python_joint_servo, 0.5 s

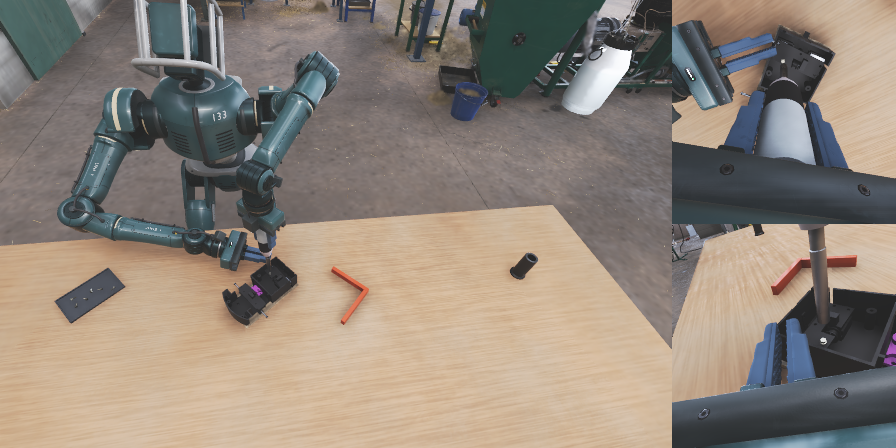R joints 67 20 -97 97 -25 -4 -88, 441 164 67, 24 95 -20, 97 -25 0, 7. L joints 141 21 -146 93 -39 67 173, 480 173 203, 0 -1 -100, 68 73 -1, 37. Torso joints 282. Base. Camera 1007 234 863, -64 15 -75, 15 99 6
right.servo_j([1.166, 0.355, -1.693, 1.685, -0.431, -0.072, -1.541])
right.gripper.move(0.007)
left.servo_j([2.466, 0.368, -2.544, 1.624, -0.684, 1.161, 3.019])
left.gripper.move(0.037)
torso.move(0.282)
base.move(0.000, 0.000, 0.000)

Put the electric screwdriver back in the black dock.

right.servo_j([1.172, 0.355, -1.705, 1.681, -0.425, -0.072, -1.538])
right.gripper.move(0.009)
left.servo_j([2.467, 0.368, -2.543, 1.622, -0.683, 1.164, 3.018])
left.gripper.move(0.001)
